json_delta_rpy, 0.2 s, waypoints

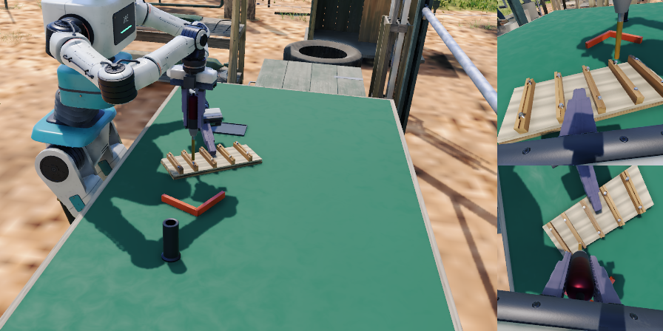R 409 -183 937, 0 1 -100, 99 -11 0, 33. L 450 -72 791, 41 -80 -45, -89 -45 0, 0. Base. Camera 729 -1654 1598, -9 88 -47, 99 13 6

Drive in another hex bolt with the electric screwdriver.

{"right": {"position": {"x": 0.8, "y": 0.6, "z": -3.0}, "rotation": {"roll": 0.1, "pitch": 0.1, "yaw": 0.0}, "grip": 0.00}, "left": {"position": {"x": -1.4, "y": 2.0, "z": -10.7}, "rotation": {"roll": 1.1, "pitch": 1.0, "yaw": 0.1}}}
